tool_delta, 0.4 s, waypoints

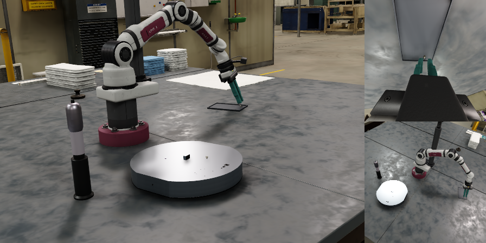R 226 400 1734, 36 93 -2, 43 -15 89, 12. Camera 435, -1 27 96, 100 5 0

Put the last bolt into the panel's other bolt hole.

R507500500499450464503
